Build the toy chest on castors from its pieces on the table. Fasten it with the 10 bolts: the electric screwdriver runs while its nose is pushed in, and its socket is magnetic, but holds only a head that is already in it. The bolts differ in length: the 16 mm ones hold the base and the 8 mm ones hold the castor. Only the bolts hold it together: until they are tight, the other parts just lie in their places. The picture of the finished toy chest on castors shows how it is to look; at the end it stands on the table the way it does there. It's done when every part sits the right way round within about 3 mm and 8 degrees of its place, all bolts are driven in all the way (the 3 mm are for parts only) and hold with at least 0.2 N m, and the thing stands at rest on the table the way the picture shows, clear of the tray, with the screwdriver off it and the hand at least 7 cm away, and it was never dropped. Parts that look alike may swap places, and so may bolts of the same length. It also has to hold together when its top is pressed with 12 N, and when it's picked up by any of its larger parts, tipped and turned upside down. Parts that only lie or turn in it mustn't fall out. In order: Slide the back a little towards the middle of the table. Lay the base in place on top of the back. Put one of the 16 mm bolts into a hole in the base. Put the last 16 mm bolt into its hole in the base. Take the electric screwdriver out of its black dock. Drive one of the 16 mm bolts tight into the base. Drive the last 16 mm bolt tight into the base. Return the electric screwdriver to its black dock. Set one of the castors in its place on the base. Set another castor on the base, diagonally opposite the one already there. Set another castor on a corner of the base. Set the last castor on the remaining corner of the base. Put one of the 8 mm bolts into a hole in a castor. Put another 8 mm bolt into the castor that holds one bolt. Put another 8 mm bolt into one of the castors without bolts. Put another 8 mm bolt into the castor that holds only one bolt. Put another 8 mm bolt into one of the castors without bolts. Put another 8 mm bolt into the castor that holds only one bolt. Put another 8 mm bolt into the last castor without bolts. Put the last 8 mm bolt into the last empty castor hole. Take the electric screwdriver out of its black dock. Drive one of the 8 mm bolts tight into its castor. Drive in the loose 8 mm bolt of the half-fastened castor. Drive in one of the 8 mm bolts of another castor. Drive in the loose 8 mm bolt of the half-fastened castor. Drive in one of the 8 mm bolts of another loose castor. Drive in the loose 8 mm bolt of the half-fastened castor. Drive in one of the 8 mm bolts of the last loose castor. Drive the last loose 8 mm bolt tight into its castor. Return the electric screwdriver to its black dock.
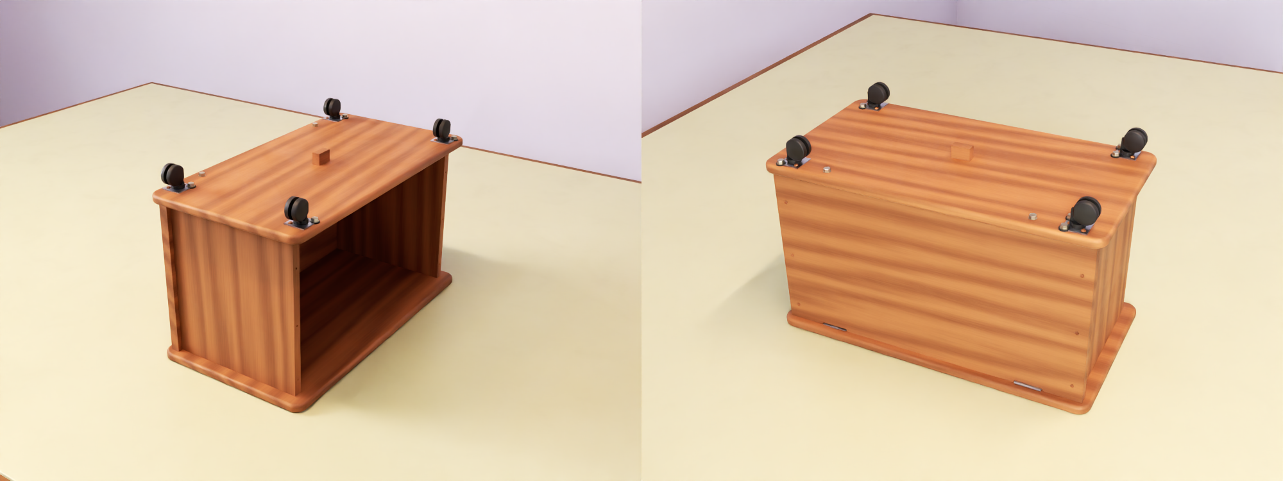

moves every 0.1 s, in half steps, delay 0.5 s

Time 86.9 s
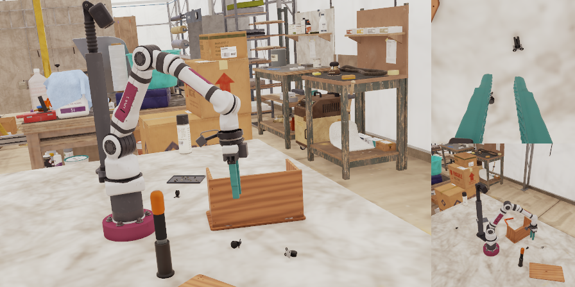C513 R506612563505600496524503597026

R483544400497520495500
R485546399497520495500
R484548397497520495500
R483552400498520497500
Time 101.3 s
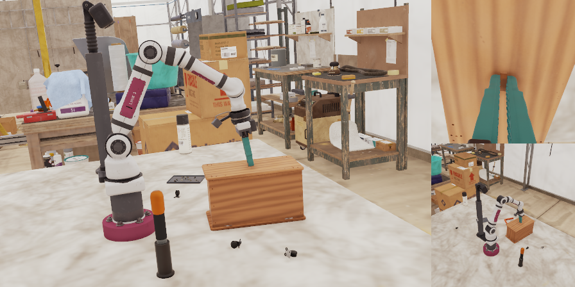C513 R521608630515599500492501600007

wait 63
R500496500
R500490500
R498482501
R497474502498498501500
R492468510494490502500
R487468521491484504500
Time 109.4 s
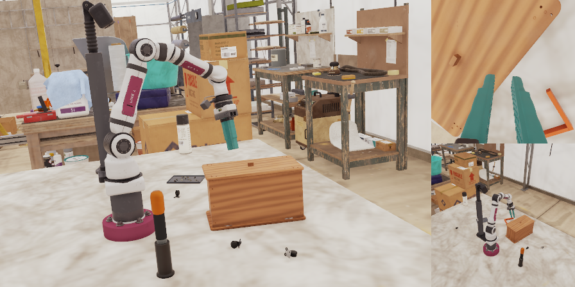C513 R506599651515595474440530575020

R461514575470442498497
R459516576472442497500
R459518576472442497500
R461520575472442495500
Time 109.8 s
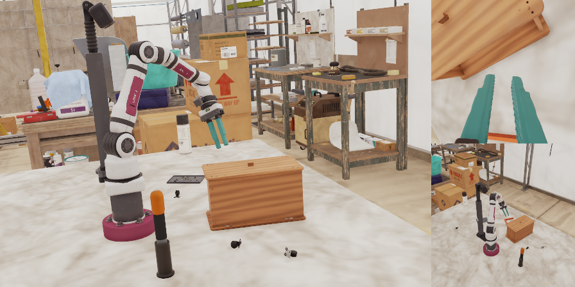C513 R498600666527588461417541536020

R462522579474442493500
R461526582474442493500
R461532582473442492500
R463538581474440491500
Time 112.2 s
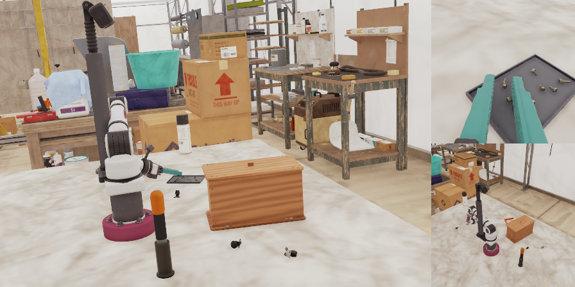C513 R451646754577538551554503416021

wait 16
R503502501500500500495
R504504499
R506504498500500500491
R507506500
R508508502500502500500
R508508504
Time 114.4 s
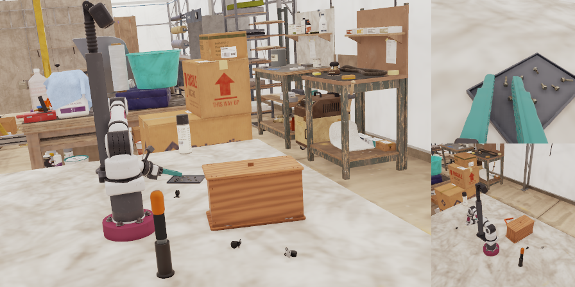C513 R451647755577539551555503416021

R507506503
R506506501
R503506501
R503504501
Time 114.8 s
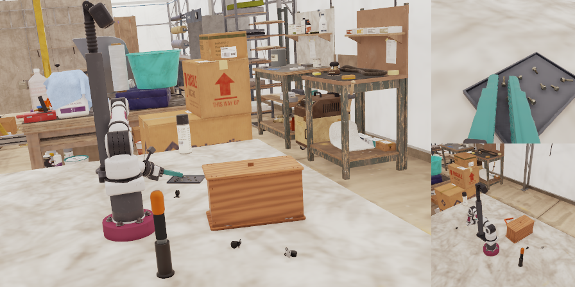C513 R453648754577539551554503416012

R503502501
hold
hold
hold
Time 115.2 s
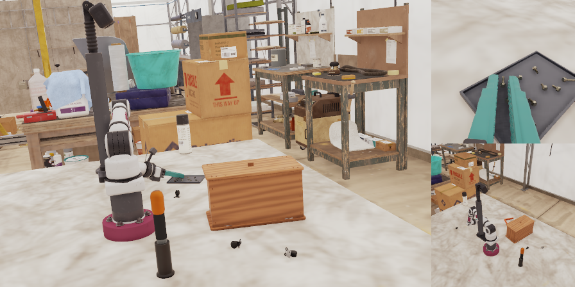C513 R454650755577538550554503416012

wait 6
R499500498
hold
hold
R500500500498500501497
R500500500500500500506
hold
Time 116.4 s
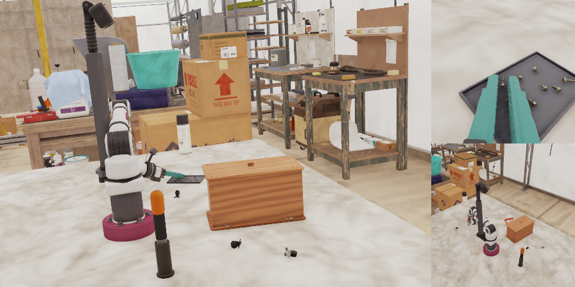C513 R454650755577538551554503416012

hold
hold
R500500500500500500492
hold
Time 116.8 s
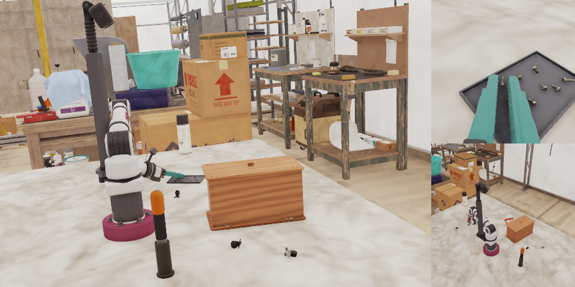C513 R454650755577539550554502416012

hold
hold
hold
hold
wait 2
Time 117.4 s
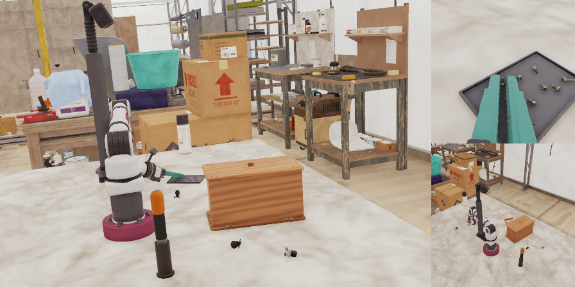C513 R454650755577538551554503416008

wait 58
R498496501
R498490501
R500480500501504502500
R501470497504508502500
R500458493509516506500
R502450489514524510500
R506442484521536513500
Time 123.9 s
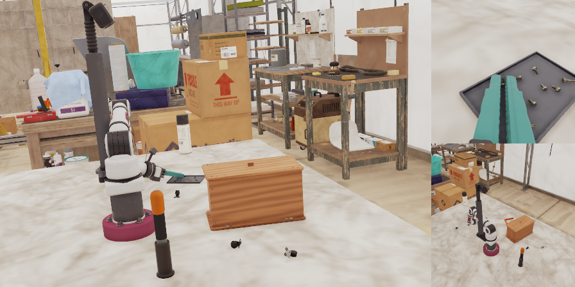C513 R454649755577538551554503416006

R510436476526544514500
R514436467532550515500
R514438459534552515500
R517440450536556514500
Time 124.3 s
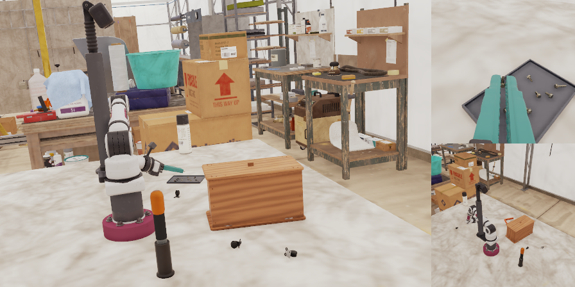C513 R454642754580539546547508412006

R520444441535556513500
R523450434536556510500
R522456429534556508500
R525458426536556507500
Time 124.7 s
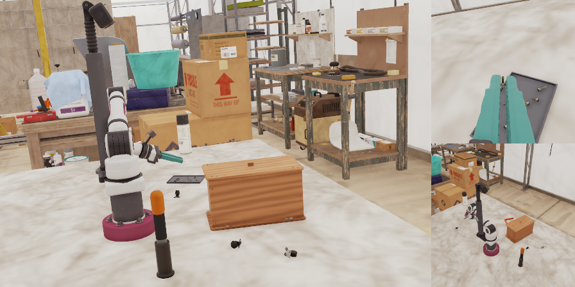C513 R456629748587541528516530406006

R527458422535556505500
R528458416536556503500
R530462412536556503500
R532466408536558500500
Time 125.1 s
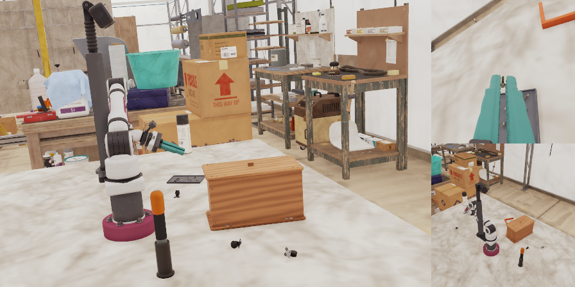C513 R460618736589545506478553418006

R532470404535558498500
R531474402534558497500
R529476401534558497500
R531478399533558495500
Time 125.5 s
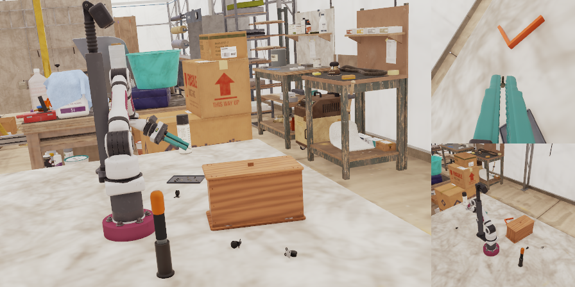C513 R465610720585550485450570449006

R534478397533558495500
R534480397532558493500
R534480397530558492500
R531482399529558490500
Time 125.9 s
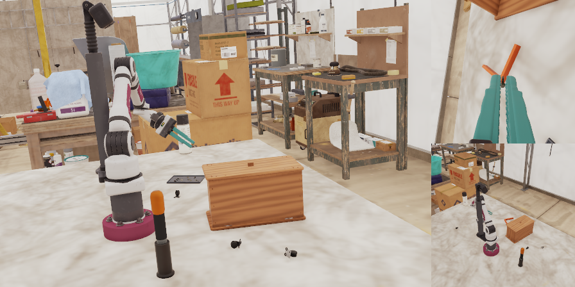C513 R472604700575557467438578491006

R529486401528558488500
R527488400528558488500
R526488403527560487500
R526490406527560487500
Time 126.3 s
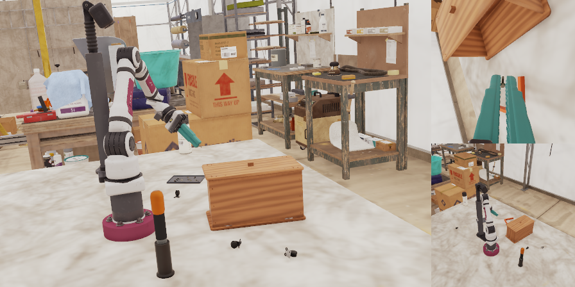C513 R479600679561564454445576534006

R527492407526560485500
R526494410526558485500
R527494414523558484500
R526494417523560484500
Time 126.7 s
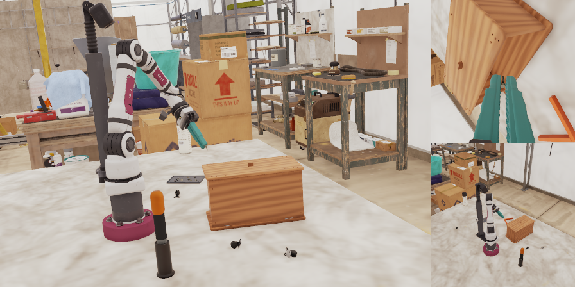C513 R485597659545572447471568568006

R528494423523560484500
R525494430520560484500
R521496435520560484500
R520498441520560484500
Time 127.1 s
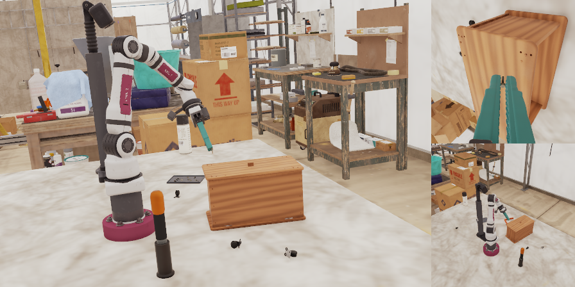C513 R489596642531578447505555583006

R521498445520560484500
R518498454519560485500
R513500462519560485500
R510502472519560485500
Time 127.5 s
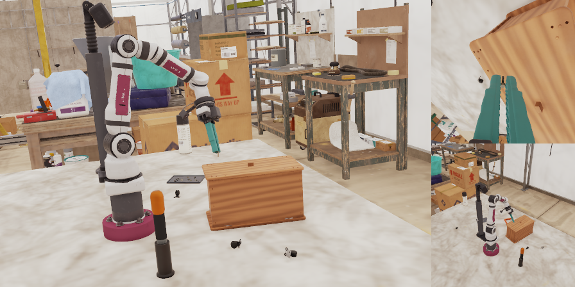C513 R495595625516586451550536579006

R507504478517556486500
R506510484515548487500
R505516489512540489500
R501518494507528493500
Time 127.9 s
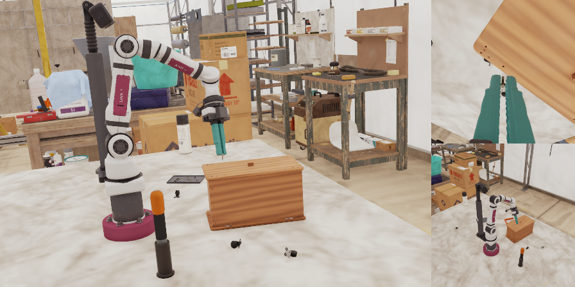C513 R498595615507591460579520559006

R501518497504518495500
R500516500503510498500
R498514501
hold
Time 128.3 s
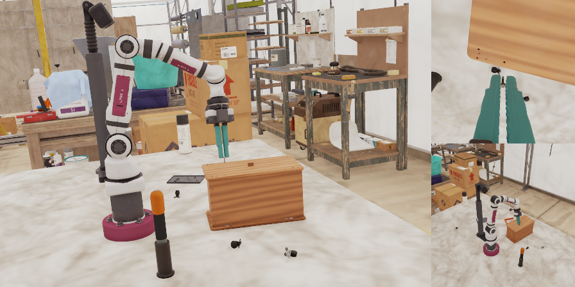C513 R500596610502596471598504521006

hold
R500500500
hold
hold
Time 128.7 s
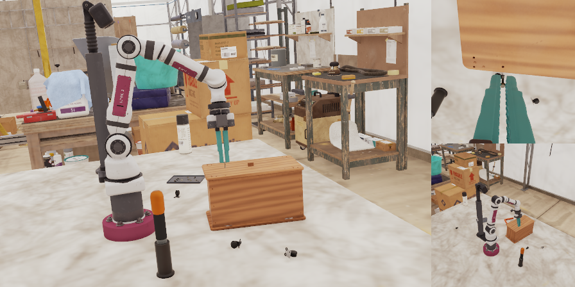C513 R500600610501597474600501509006

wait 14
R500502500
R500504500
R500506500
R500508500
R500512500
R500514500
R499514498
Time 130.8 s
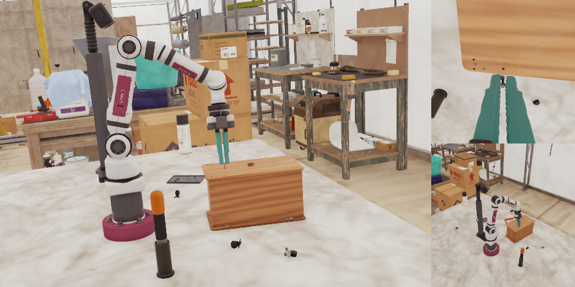C513 R500601610501597474600501509006

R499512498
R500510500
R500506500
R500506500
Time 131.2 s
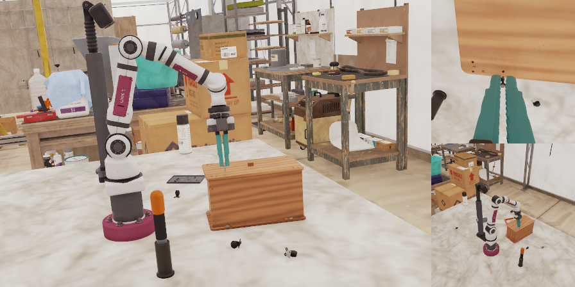C513 R500602610501597474600501509006

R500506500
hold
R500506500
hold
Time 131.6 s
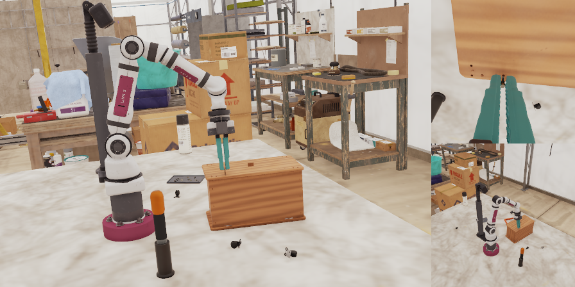C513 R499605610501597474600501509006

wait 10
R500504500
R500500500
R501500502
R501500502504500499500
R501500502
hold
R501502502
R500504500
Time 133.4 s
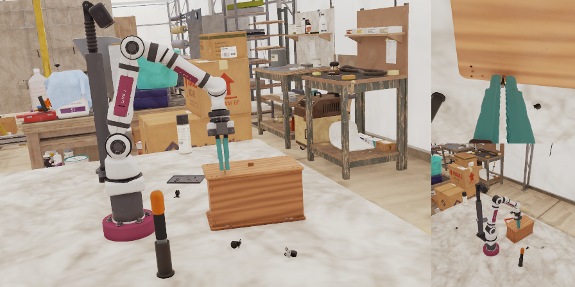C513 R499605610501597474600501509006

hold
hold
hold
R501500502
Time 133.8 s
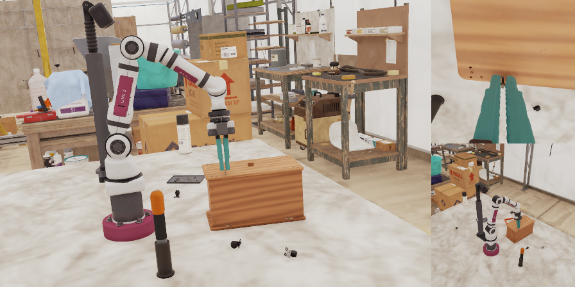C513 R500605610502597476600501509006

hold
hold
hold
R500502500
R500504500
